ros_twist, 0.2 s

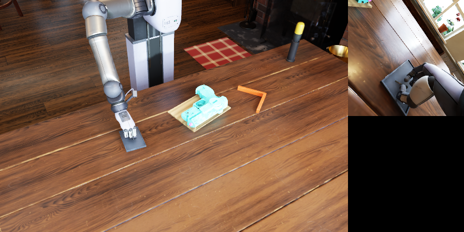R 516 -410 1, 0 0 -100, 100 0 0, 3, tips 15 28 91, 15 51 91, 5 37 62, -8 34 55. Base. Camera 1344 -704 884, -64 38 -67, 50 86 1

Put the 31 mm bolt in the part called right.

twist: {linear: {x: 0.008, y: 0.001, z: -0.001}, angular: {x: 0.00, y: 0.00, z: 0.00}}
gripper: {position: 0.004}
thumb: {thumb_x: 0.000, thumb_y: 0.000, thumb_z: 0.000}
index: {index_x: 0.000, index_y: 0.000, index_z: 0.000}
middle: {middle_x: 0.000, middle_y: 0.000, middle_z: 0.000}
ring: {ring_x: 0.000, ring_y: 0.000, ring_z: 0.000}
cmd_vel: {linear: {x: 0.000, y: 0.000}, angular: {z: 0.00}}
